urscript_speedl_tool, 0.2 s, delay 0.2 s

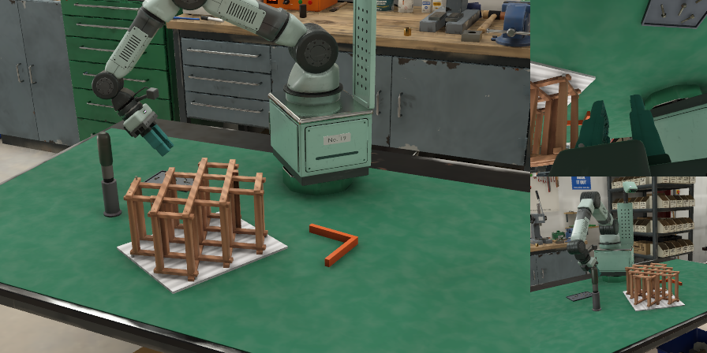R -292 744 1941, 62 78 -11, 16 1 99, 25. Camera 896, -1 40 92, 100 3 0

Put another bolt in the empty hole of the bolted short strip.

speedl(in_tool([0.074, 0.174, 0.079, 0.30, -0.53, 0.28]), a=5)
rq_move(186)
